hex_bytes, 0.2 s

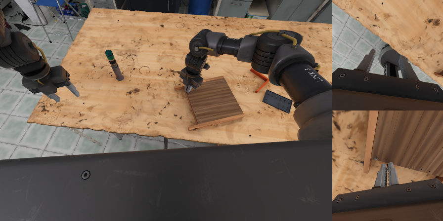R 120 659 452, -4 100 -2, 69 1 -72, 6. L -373 457 284, 0 100 0, 95 0 33, 60. Base. Camera 726, 0 90 44, 100 0 0

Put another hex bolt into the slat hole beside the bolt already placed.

8237F181C800800800FFF800800800800800800749800800800
